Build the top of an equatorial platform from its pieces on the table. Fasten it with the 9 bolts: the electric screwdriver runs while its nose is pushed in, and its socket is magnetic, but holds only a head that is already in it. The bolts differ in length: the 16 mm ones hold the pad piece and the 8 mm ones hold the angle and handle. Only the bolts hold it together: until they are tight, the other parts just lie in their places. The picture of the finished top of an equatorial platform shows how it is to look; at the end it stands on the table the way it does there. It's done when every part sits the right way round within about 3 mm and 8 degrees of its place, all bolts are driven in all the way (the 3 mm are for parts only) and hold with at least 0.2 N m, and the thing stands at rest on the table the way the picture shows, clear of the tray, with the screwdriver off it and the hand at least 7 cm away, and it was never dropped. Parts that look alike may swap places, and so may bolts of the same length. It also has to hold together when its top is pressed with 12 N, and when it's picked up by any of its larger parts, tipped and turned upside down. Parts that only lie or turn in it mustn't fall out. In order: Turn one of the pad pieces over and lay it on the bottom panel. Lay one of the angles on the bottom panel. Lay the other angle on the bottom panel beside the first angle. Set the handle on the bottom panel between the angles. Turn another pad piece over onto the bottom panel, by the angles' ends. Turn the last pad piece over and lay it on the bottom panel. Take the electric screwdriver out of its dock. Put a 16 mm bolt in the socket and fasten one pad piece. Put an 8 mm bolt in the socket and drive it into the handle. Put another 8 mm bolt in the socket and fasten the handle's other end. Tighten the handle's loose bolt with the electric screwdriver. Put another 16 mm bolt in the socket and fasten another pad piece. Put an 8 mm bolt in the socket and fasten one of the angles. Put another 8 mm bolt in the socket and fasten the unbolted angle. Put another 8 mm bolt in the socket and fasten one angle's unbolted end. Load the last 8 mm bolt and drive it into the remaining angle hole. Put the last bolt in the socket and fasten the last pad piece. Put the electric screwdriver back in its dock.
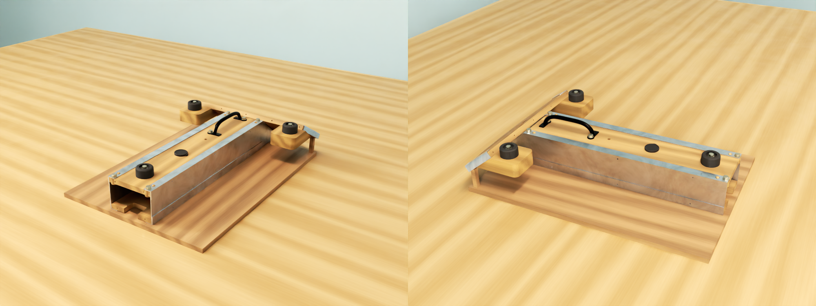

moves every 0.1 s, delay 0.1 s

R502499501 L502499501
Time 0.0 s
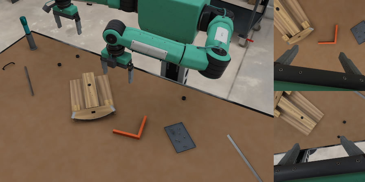C547 R420677517500600500412500547110e393662596 L482686444500600500588500453110e572652430

hold
R501499500 L501499500
L501499500
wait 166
R502499501
R500503504500503500500
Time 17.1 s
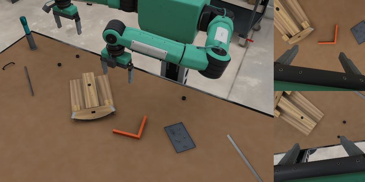C547 R420677517500600500412500547110e393662596 L482685444500600500588500453110e572652430

R497509508500507500460
R494517514500512500460
R491523520500516500460
R488528528500520501460
R487530534500522501463
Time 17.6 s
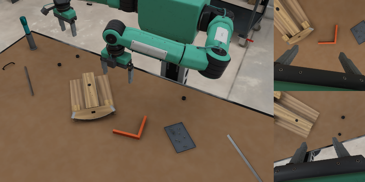C547 R416685524500600500423500564059e395665605 L482685444500600500588500453110e572652430

R488530536500524500500
R489530537500524500500
R490530537500524500500
R490530538500524500500
R491530538500524500500
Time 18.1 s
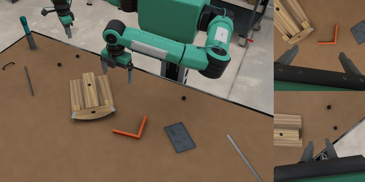C547 R410703543500600500458500591032e405668631 L482685444500600500588500453110e572652430

R492532536500523501500e528500538
R495534532500523501500
R497536528500524500500
R499540524500524500500e519495520
R501543521500524500500
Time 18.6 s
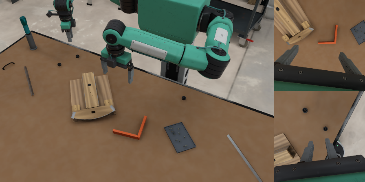C547 R406722561500600500502500600032e419666651 L482685444500600500588500453110e572653430

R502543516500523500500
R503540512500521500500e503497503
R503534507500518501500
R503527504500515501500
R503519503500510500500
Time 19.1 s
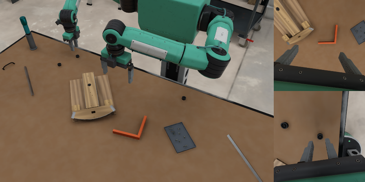C547 R406744567500600501540499592032e424664656 L482685444500600500588500453110e572652430

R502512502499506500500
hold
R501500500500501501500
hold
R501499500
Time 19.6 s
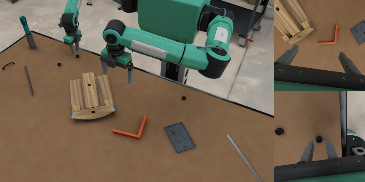C547 R407748568500600500547500588032e423664655 L482685444500600500588500453110e572652430

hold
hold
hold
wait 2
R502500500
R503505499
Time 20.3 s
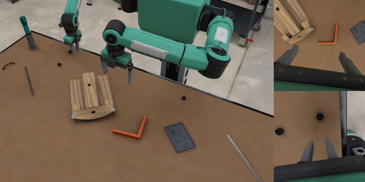C547 R407748568500600500547500588032e423664655 L482685444500600500588500453110e572652430

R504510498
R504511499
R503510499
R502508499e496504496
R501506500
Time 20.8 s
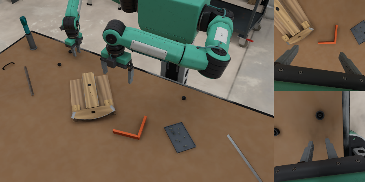C547 R408753567500600500547500588032e421664653 L482686444500600500588500453110e572652430

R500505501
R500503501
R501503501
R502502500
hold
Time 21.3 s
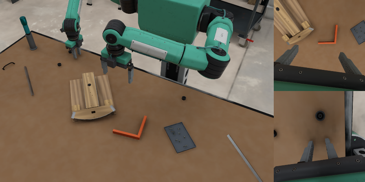C547 R408756567500600500547500588032e420665652 L482685444500600500588500453110e572653430

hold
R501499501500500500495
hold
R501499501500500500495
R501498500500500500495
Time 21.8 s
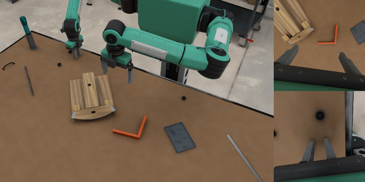C547 R408757567500600500547500588027e420665652 L482685444500600500588500453110e572653430

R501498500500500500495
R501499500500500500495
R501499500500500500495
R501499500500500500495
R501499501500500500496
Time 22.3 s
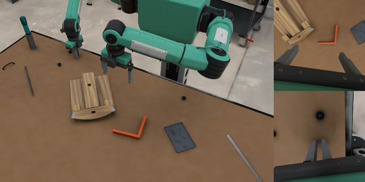C547 R408757567500600500547500588014e420665652 L482685444500600500588500453110e572653430

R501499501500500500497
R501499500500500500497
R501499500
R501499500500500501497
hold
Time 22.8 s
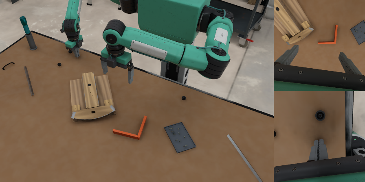C547 R408757567500600500547499588002e420665651 L482685444500600500588500453110e572653430

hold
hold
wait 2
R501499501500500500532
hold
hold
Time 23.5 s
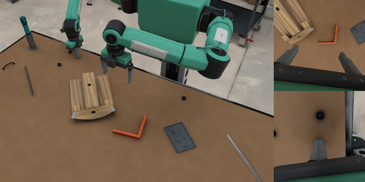C547 R408757567500600501547500588010e420665652 L482685444500600500588500453110e572653430

hold
R501498500
R501490500
R501482500
R500480501
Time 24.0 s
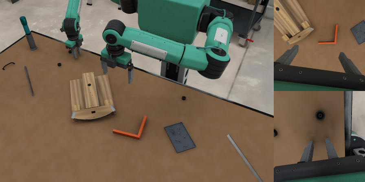C547 R408754567500600501547500588032e420665652 L482686444500600500588500453110e572653430

R499483502
R499490501
hold
hold
hold
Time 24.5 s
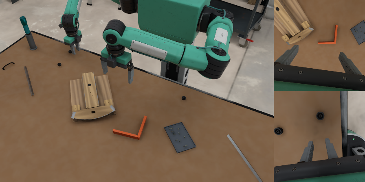C547 R407749567500600500547500588032e422664654 L482685444500600500588500453110e572653430

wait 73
R493498507
R478496520e512499511
R470497527499500499500
R472500525
R480501517
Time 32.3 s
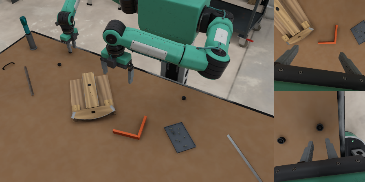C547 R399748574500600500547500588032e427663658 L482686444500600500588500453110e571653430

R491501508
hold
hold
hold
hold
hold
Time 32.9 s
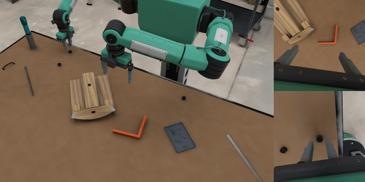C547 R394749579501600500547500588032e428662659 L482685444500600500588500453110e572653430

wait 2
R502500500
R503504500
R503508500
R503510500
R502509500
R501508500
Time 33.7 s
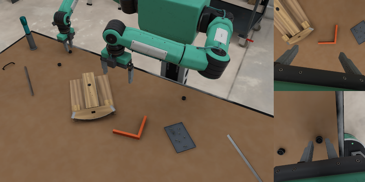C547 R394752578501600500547500588032e427662658 L482685444500600500588500453110e571653430

R501506500
R501504500
R501503501e498504499
R501502501
R501501500
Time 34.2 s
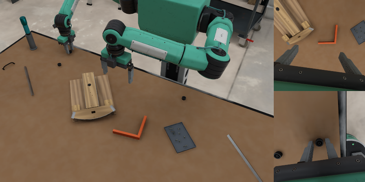C547 R395756578501600500547500588032e426663657 L482685444500600500588500453110e572653430

hold
hold
R501499500500500501495
hold
R502499501500500500495
